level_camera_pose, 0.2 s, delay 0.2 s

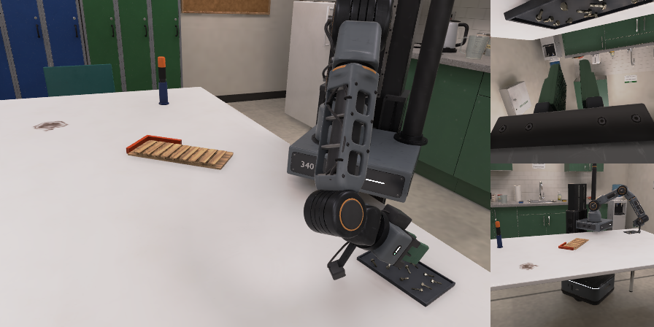R 302 387 528, 83 50 24, -28 0 96, 21. Base. Camera 469, 1 41 91, 100 -3 0
R576597382583550524472500596021 B500500500

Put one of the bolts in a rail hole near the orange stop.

R577597382583550525471500596021 B500500499
